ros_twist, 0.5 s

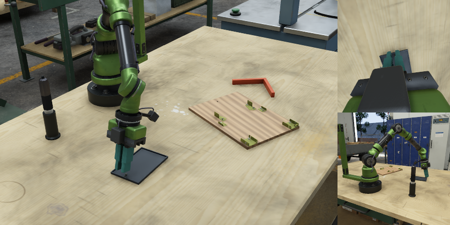R 370 -349 802, 0 -26 -97, -100 0 0, 11. Camera 1064 -1059 1503, -53 70 -48, 80 59 -2

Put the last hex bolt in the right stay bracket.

twist: {linear: {x: -0.002, y: 0.004, z: -0.007}, angular: {x: -0.28, y: 0.00, z: 0.00}}
gripper: {position: 0.011}
